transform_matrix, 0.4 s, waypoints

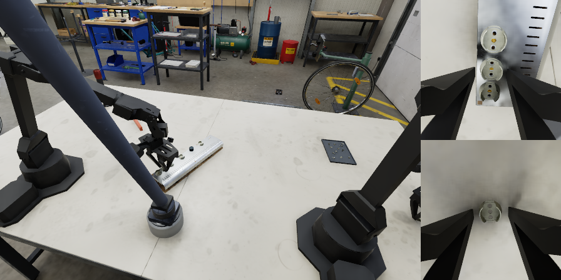R 212 -724 14, 0 0 -100, -47 89 0, 34. L 159 80 52, -1 -1 -100, -42 -91 2, 31. Camera -310 -211 571, 77 20 -60, 26 -97 1
right matrix: -0.885 -0.466 0.005 0.212 -0.465 0.885 0.004 -0.724 -0.006 0.001 -1.000 0.014; gripper: 0.034
left matrix: 0.906 -0.422 -0.014 0.159 -0.423 -0.906 -0.013 0.080 -0.007 0.018 -1.000 0.052; gripper: 0.031

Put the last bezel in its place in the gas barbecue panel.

right matrix: -0.886 -0.464 0.008 0.212 -0.464 0.886 0.004 -0.723 -0.009 0.000 -1.000 0.013; gripper: 0.026
left matrix: 0.906 -0.422 -0.012 0.159 -0.423 -0.906 -0.014 0.080 -0.005 0.018 -1.000 0.052
